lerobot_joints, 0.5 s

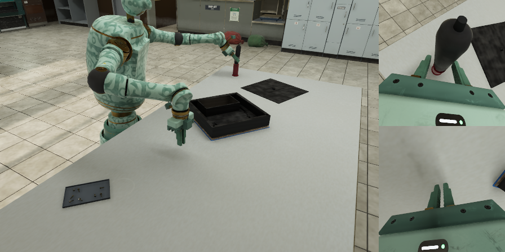R joints 70 86 -69 98 114 -94 74, 433 -520 812, 0 0 -100, 55 83 0, 9. L joints 76 53 -55 69 69 -65 47, 724 480 881, 67 15 -72, 22 -98 1, 52. Torso joints 221. Base. Camera 543 -1417 1407, -7 86 -50, 100 8 0
{"right_j1.pos": 70.1, "right_j2.pos": 85.9, "right_j3.pos": -68.7, "right_j4.pos": 98.3, "right_j5.pos": 114.0, "right_j6.pos": -94.0, "right_j7.pos": 74.0, "right_grip.pos": 8, "left_j1.pos": 76.0, "left_j2.pos": 52.8, "left_j3.pos": -55.5, "left_j4.pos": 69.3, "left_j5.pos": 69.1, "left_j6.pos": -65.2, "left_j7.pos": 46.5, "left_grip.pos": 47, "t1.pos": 220.6, "forward.pos": 0.0, "left.pos": 0.0, "turn_left.pos": 0.0}

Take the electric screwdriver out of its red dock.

{"right_j1.pos": 70.1, "right_j2.pos": 86.0, "right_j3.pos": -68.7, "right_j4.pos": 98.3, "right_j5.pos": 114.0, "right_j6.pos": -93.9, "right_j7.pos": 73.9, "right_grip.pos": 9, "left_j1.pos": 76.2, "left_j2.pos": 53.0, "left_j3.pos": -55.4, "left_j4.pos": 69.7, "left_j5.pos": 69.2, "left_j6.pos": -65.8, "left_j7.pos": 46.8, "left_grip.pos": 23, "t1.pos": 220.6, "forward.pos": 0.0, "left.pos": 0.1, "turn_left.pos": 0.0}
